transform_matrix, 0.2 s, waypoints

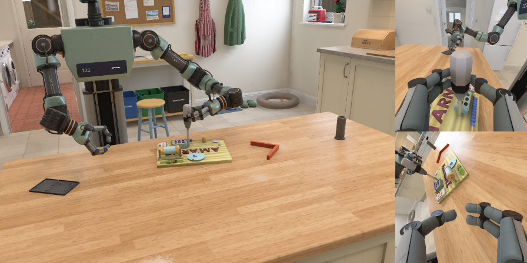R 500 -29 107, -1 82 -57, 65 -42 -63, 14, tips 0 -16 130, 12 15 131, -12 15 130. L 433 322 162, 5 -97 -22, -100 -5 -1, 27, tips 0 22 144, 12 -23 146, -12 -22 146. Base. Camera 1845 -94 617, -89 29 -34, 32 95 -4
right matrix: 0.759 0.651 -0.015 0.500 0.379 -0.424 0.823 -0.029 0.529 -0.630 -0.568 0.107; gripper: 0.014; thumb: 0.000 -0.016 0.130; index: 0.012 0.015 0.131; middle: -0.012 0.015 0.130
left matrix: 0.006 -0.999 0.050 0.433 -0.222 -0.050 -0.974 0.322 0.975 -0.005 -0.222 0.162; gripper: 0.027; thumb: 0.000 0.022 0.144; index: 0.012 -0.023 0.146; middle: -0.012 -0.022 0.146
base: 0.000 0.000 0.000

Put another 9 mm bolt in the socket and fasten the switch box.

left matrix: 0.014 -0.996 0.083 0.432 -0.229 -0.084 -0.970 0.323 0.973 -0.005 -0.229 0.162; gripper: 0.013; thumb: 0.000 -0.009 0.128; index: 0.012 0.003 0.136; middle: -0.012 0.003 0.136
